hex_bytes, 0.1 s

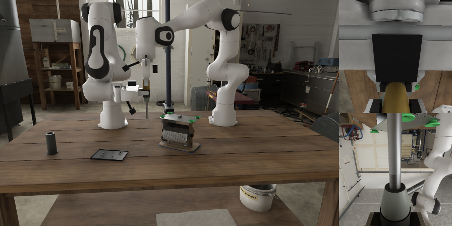R -109 196 1085, 100 1 9, -9 0 100, 32. L -107 152 1085, 0 100 0, -9 0 100, 34. Camera 473, 0 27 96, 100 -1 0

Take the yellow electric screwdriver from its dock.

800800800800800800FF4800800800800800800FD8
